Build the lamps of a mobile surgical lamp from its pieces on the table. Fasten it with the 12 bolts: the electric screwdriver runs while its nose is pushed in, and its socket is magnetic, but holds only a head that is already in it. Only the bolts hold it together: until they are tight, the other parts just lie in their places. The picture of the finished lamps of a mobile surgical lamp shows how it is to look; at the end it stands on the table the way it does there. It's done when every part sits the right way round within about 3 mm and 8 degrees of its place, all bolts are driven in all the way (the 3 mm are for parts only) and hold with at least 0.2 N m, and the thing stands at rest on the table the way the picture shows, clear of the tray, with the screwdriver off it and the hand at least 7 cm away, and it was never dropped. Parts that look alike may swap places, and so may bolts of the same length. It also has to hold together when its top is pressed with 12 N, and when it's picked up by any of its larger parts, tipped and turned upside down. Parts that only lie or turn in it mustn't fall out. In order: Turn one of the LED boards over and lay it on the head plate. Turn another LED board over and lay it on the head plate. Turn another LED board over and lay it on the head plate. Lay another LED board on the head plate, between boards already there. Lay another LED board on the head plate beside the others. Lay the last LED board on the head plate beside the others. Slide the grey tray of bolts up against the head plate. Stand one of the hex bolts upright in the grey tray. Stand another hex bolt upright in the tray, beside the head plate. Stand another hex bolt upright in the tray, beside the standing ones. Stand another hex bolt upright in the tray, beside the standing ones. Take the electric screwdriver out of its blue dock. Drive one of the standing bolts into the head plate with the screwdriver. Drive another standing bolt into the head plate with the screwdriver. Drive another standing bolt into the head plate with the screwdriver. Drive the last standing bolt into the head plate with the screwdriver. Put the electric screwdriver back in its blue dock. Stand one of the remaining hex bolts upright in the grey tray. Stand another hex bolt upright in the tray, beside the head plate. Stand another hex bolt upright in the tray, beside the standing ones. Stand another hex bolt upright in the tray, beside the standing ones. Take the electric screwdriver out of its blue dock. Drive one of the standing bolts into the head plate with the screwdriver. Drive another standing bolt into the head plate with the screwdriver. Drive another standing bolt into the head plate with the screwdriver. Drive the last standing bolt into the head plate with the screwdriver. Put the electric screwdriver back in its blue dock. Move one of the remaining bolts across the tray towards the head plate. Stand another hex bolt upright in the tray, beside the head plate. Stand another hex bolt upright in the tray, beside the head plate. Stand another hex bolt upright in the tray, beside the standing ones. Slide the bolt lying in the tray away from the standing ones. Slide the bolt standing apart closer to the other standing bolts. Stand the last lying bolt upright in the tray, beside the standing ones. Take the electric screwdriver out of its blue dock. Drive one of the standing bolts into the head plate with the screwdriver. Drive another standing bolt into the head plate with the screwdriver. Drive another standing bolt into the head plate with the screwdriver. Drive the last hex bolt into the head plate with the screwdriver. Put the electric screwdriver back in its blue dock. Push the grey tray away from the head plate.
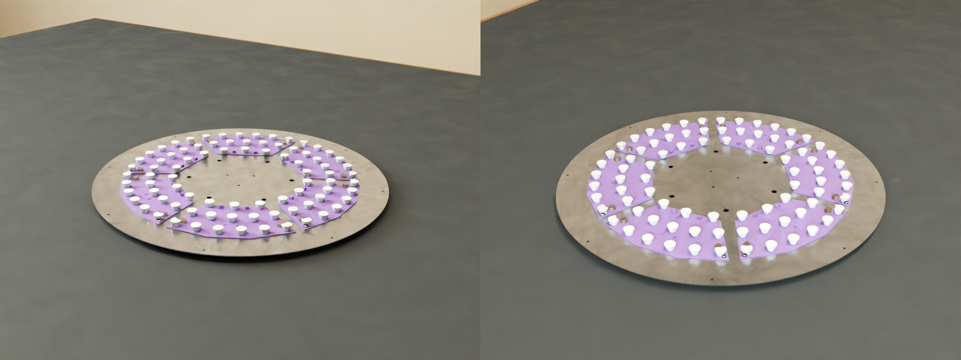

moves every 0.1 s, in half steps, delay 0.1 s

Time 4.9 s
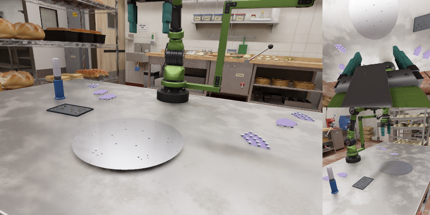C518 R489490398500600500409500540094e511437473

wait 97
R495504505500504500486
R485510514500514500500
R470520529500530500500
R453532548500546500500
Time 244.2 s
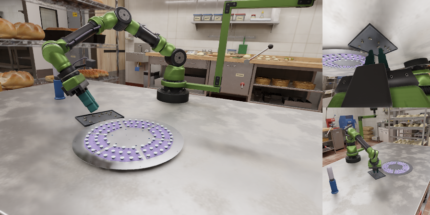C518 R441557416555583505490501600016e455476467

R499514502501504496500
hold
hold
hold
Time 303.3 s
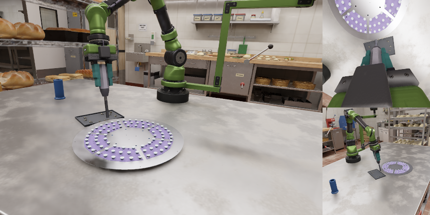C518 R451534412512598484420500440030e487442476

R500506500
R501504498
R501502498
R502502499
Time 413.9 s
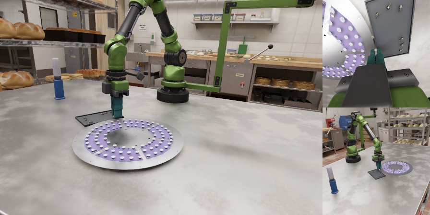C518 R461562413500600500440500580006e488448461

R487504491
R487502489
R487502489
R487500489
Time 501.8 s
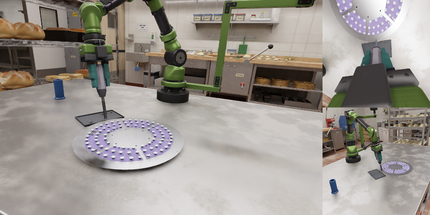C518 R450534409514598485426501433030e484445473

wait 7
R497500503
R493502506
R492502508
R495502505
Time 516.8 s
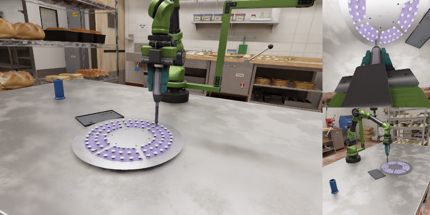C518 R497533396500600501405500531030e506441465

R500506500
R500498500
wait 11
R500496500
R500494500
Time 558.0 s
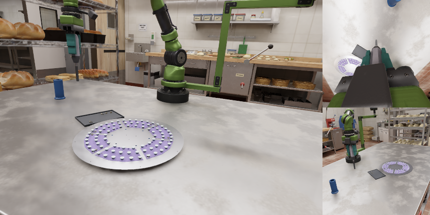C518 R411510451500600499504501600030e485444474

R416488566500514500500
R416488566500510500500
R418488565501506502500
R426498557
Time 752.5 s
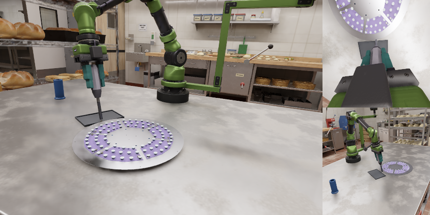C518 R446535407515598485431500427030e483447470

R498504501
R500504500
R499504498
R501504498
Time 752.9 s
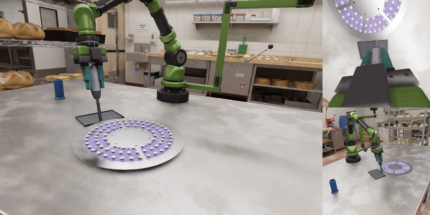C518 R445536407515598485431500427030e483447469

hold
R500498500
hold
hold
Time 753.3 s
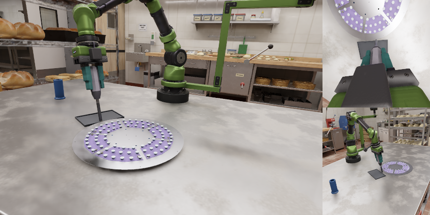C518 R445536407515598486431500427030e483447469

hold
hold
hold
hold
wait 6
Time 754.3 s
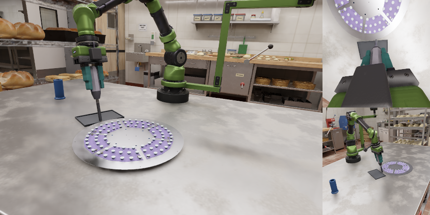C518 R445536407515598485431500427030e483447469

R501498502
R503500503
R503502505
R505502503
R504502499
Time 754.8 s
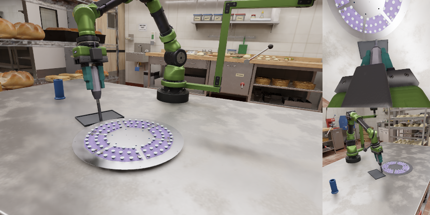C518 R446536408515598485431500427030e483447470

R503502495
R501500496
R497500497
hold
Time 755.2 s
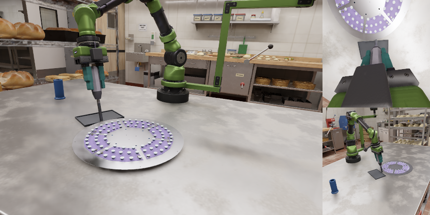C518 R446536407515598486431500427030e483447469

R496502499
R497502503
R497500505
R499500504
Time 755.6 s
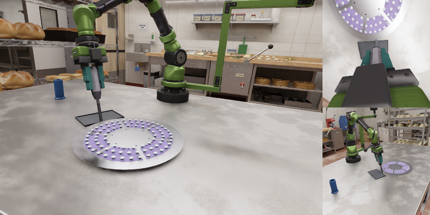C518 R446536407516598485431501427030e482447469

R501502504
R503500503
R504500501502500501500
R503500497
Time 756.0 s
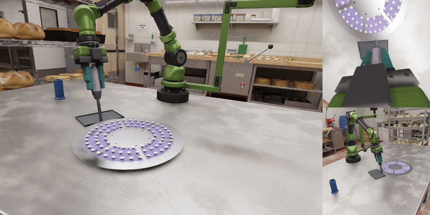C518 R446536408516598484431499427030e483446470

R499500498
R498500499
hold
hold
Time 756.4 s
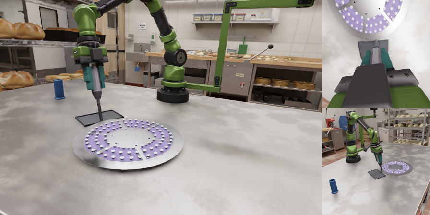C518 R446536408515598486431500427030e483447470

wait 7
R499504498
R501510498
hold
R502508499
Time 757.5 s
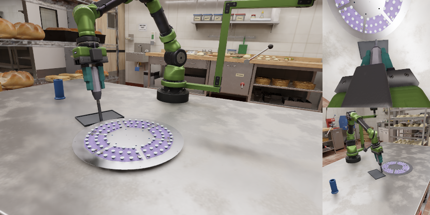C518 R446536407516598486431500427030e483447469

hold
R502504499
R500492500
R500476500
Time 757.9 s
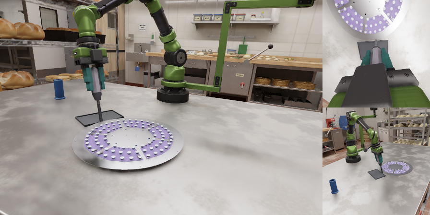C518 R446536407515598486431500427030e483447469

R503468497501498502500
R508466492
R508478492500500500500
R503492497
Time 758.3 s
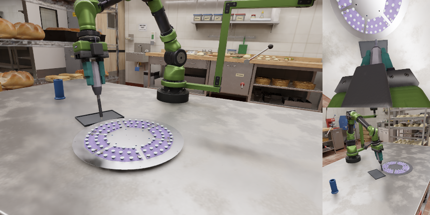C518 R447531407514598486432500427030e485446470

hold
hold
hold
hold
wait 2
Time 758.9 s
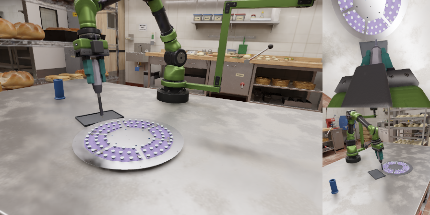C518 R447530406515598486432500427030e485445470

hold
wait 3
R503498497500502500500
R510496485501508502500
R525496469503518503500
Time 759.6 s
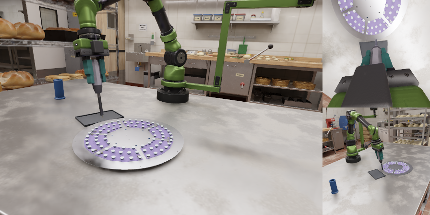C518 R447530406515598486431500427030e485445470

R542496447505528503500
R556496431505536505500
R562496423507542504500
R566498422507544504500
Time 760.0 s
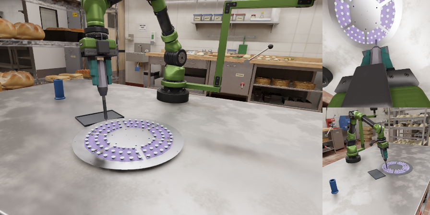C518 R456530395509599487418500442030e489446465

R565498425507544504500
R564496423507542502500
R564496421506542500500
R564496421506544500500
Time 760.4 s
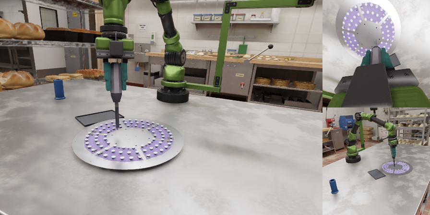C518 R470529378503600491404500471030e496450453

R567496424509544502500
R568494428508542500500
R563496433506540500500
R552500440504536501500
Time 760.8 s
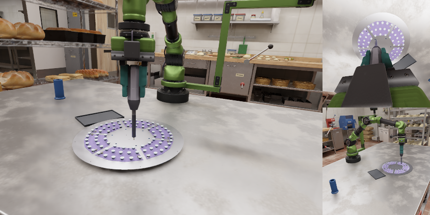C518 R484529362501600498400501503030e502461438

R535512460504524499500
R518518481
R506512492499504498500
hold
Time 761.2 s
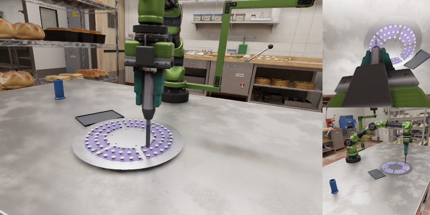C518 R493531353501600501402500522030e506473429

hold
hold
hold
hold
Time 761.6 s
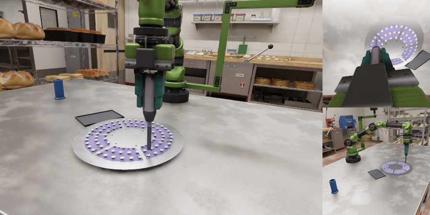C518 R493532353501600501403501523030e506474429

hold
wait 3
R500500500
R498504499
R495506497
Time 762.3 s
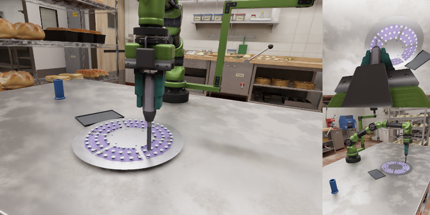C518 R493532353501600501403501523030e506474429

R498506499
R499506498
R500506500
R500504500
